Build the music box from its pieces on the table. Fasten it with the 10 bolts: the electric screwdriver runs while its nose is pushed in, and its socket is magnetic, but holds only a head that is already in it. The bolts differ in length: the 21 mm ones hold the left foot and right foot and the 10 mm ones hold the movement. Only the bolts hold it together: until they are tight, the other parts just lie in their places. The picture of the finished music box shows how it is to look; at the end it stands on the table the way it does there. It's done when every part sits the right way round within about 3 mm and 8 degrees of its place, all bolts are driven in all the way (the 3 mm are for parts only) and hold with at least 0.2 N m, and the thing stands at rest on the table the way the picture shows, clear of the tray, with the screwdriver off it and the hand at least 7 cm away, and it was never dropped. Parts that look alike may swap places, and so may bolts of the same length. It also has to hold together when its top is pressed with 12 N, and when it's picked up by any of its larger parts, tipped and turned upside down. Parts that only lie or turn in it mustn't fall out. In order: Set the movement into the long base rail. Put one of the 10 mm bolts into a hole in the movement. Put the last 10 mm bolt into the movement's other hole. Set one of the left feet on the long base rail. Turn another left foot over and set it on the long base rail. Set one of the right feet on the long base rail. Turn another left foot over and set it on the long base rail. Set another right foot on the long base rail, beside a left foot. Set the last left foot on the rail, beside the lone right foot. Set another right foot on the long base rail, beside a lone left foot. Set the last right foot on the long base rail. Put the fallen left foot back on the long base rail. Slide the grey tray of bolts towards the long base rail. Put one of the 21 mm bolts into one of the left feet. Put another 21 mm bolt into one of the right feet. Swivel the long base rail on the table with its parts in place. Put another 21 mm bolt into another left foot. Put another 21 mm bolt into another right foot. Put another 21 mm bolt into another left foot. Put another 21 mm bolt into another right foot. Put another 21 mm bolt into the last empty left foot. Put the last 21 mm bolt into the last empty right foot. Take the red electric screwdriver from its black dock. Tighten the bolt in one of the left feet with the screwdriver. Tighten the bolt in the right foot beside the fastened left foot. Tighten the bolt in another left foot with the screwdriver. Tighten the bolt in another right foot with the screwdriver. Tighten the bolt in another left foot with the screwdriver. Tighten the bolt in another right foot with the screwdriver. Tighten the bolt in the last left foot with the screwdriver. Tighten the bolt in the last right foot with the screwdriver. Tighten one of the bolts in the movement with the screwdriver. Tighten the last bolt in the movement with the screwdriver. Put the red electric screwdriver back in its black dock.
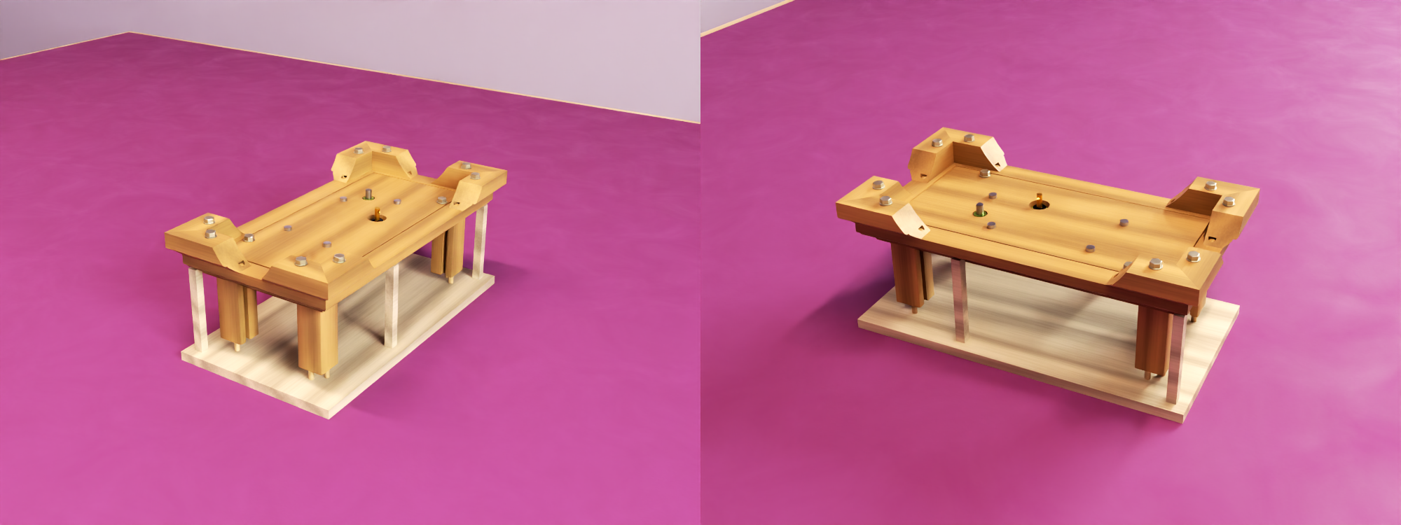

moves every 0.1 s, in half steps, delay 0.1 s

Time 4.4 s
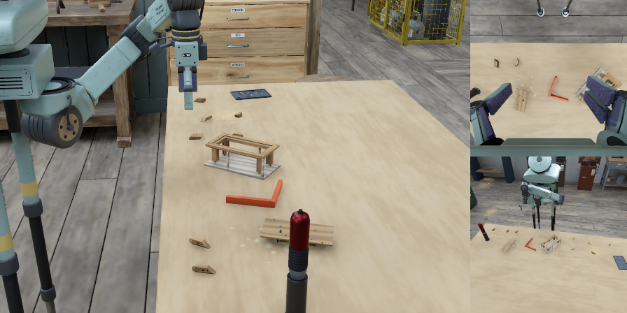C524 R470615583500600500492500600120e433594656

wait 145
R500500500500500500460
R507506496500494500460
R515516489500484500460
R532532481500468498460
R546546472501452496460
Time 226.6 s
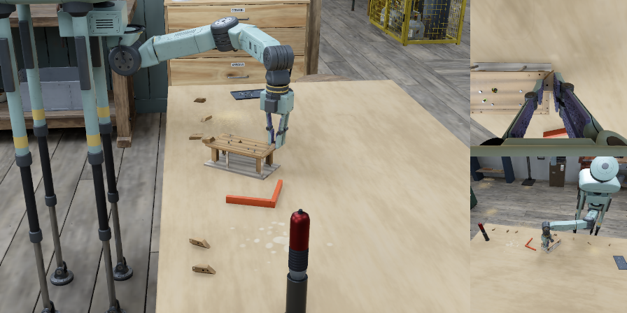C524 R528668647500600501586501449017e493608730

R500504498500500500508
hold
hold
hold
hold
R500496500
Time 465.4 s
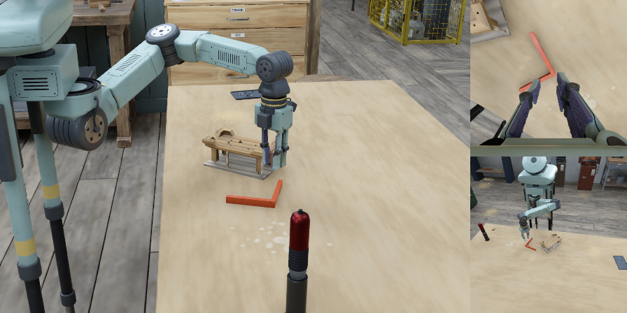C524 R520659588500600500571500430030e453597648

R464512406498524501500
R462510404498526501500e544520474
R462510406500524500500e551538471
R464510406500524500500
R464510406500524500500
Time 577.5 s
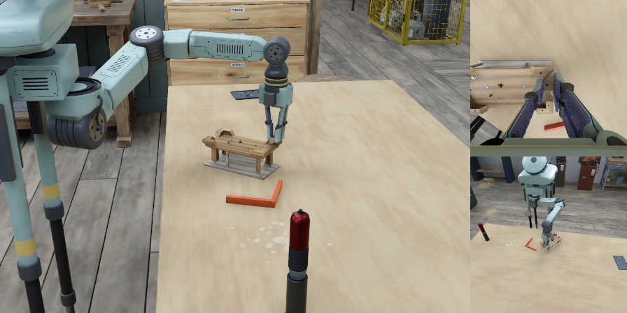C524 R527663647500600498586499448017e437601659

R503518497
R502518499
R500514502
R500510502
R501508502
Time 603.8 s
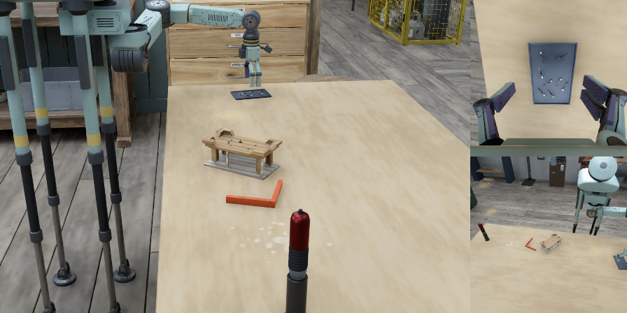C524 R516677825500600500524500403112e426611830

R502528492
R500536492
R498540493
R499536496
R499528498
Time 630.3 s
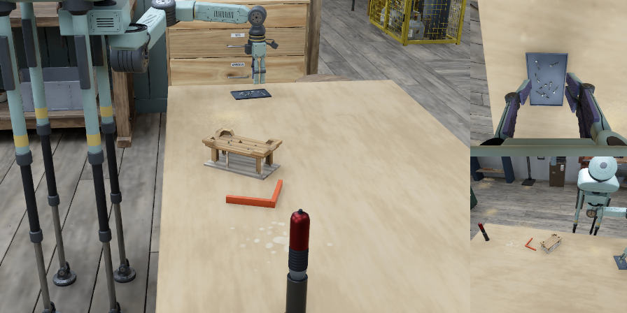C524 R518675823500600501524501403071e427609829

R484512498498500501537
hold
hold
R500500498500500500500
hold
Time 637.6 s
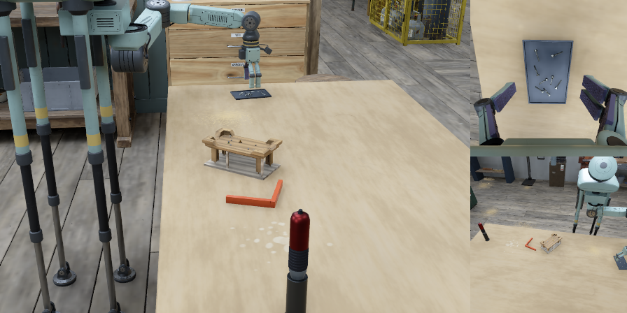C524 R515678823500600500524500403108e426610830

R501532502500502500500
R500536500
R500534500
R500528502
R498522501
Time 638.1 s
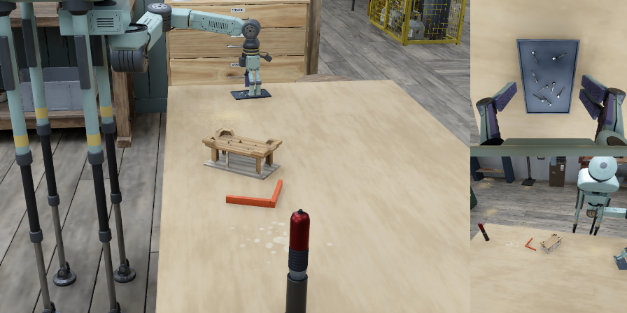C524 R516687823500600500523500403108e426614830

R498516500
hold
hold
R500500500500500500460
R500500500500500500460
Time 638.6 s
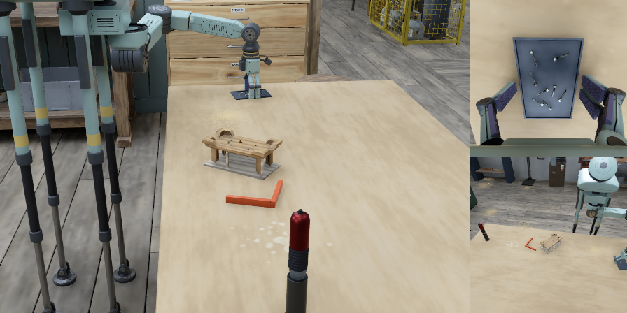C524 R515689823500600500523500403107e426615831

R500500500500500500460
R500500500500500500460
R500500500500500500490
R500500500500500500490
R500500500500500500490
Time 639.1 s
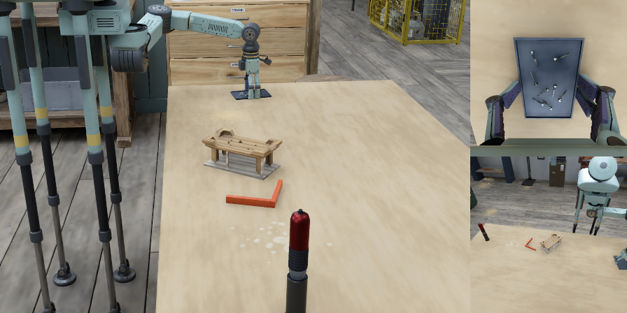C524 R515689823500600500523500403096e426615831

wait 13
R500500498
R500502492
R499502481
R495504462
R491504446
R488504433
R486504424
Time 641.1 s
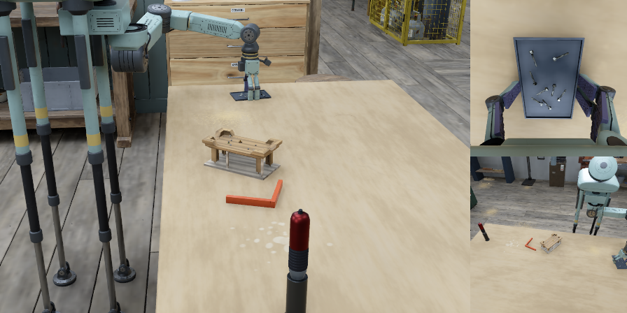C524 R514689817500600500524500403096e426614831

R486502424
R486500426
R486500426
R489500429
R489502429
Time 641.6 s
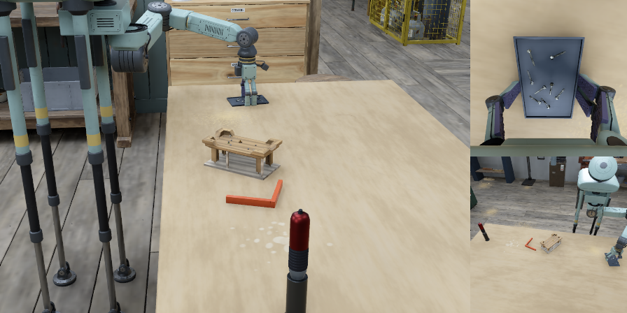C524 R511689800500600500523500403096e427612830

R487502431
R487502422
R488502425e526500494
R487500422
R486494424
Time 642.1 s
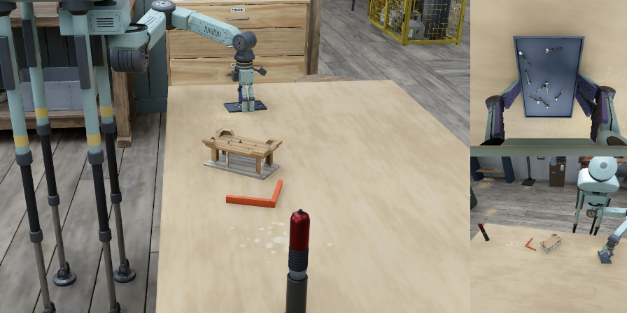C524 R508689782500600500524500403096e433610828

R484500426
R487496431
R486496433
R489496431
R486496433
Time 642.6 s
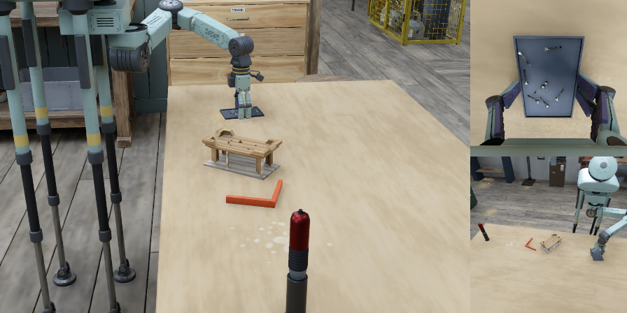C524 R504689765500600500523500403096e441609825

R486496434
R488498435
R486498433
R484498432
R484498432e545508476
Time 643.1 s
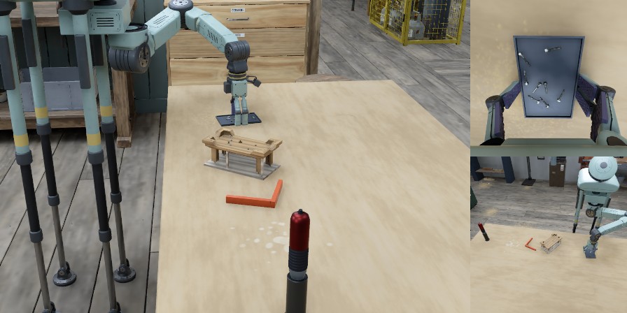C524 R500689747500600500524500403096e452607820

R486496434
R488494433
R488494433
R488494435
R488494435
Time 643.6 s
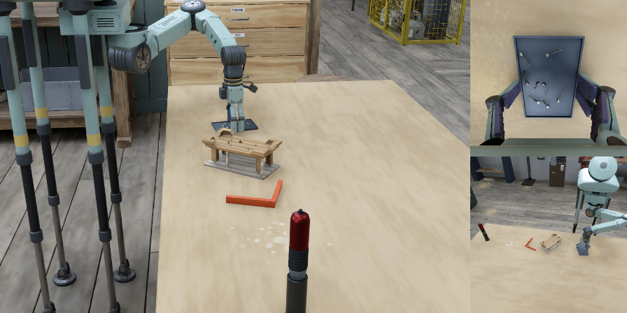C524 R497689730500600500523500403096e465608811

R488492435
R488494441
R487494451
R490496465
R496496476
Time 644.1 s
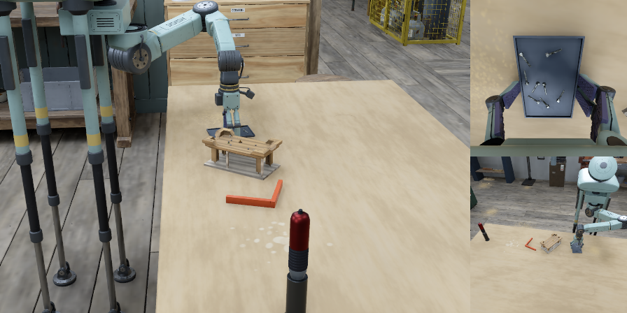C524 R493689715500600500523500403096e475607801

R499496489
hold
hold
hold
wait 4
R500500500500500500514
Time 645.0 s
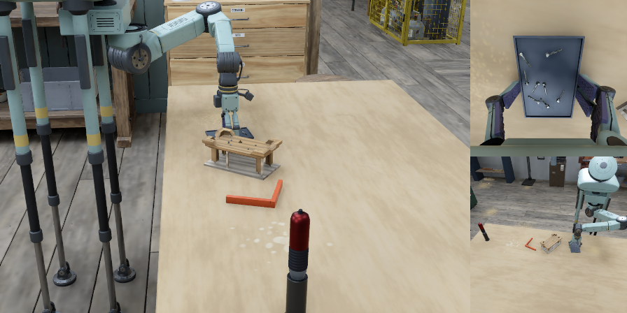C524 R493689713500600500523500403096e476607800

hold
hold
hold
R500498500
R500492498
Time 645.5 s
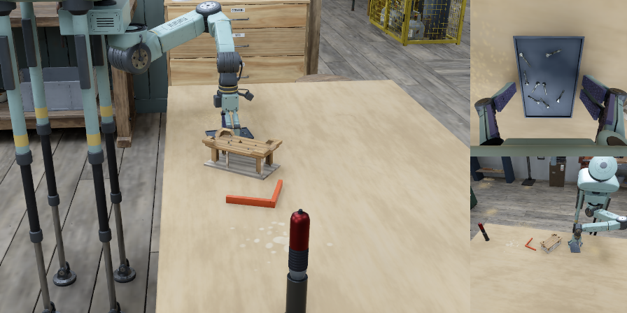C524 R493689713500600500523500403110e476607800

R500484498
R500476500
R500472502
R501476502
R501484502
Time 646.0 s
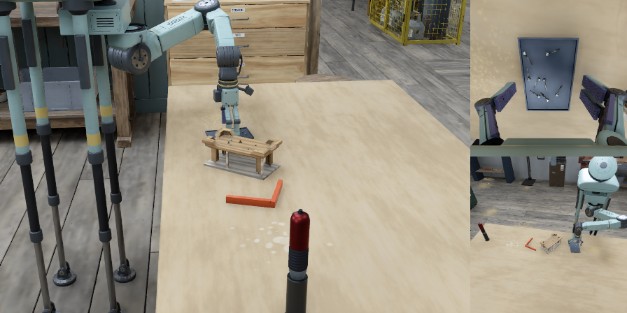C524 R493683713500600500523500403110e475604800

hold
R500496500
hold
R500500500
hold
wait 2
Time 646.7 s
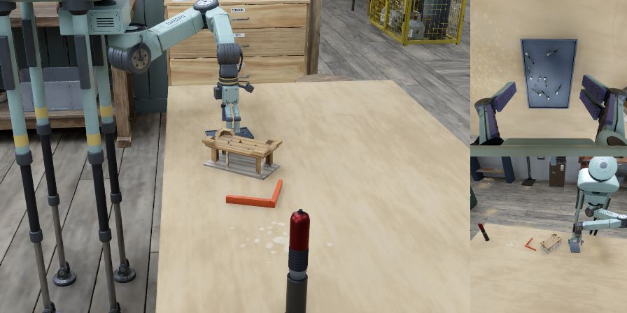C524 R493682713500600500523500403110e475604800

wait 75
B498500500
B491498500
B479494500
B465490500
B453487500
B444485500
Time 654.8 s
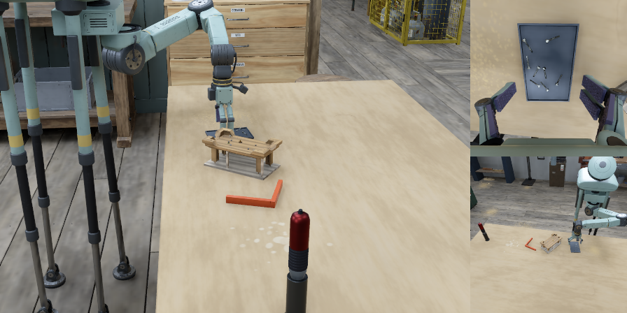C524 R483682710499600500523500403110e462604796

B440484501
B438483501
B440483500
B445485500
B453488500
